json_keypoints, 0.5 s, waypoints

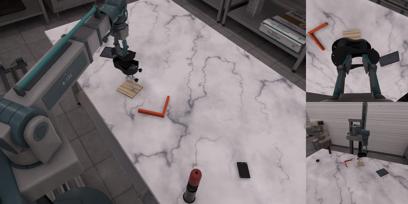R 547 314 238, 0 0 -100, -33 95 0, 33. Base. Camera 136 -548 972, 37 54 -76, 82 -57 0
{"arm": {"points": [546.6, 314.3, 357.7, 555.8, 289.2, 237.7, 538.5, 339.6, 237.6]}, "base": [0.0, 0.0, 0.000]}

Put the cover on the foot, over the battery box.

{"arm": {"points": [547.2, 298.6, 340.7, 557.1, 273.6, 220.8, 537.6, 323.3, 220.7]}, "base": [0.0, 0.1, 0.000]}
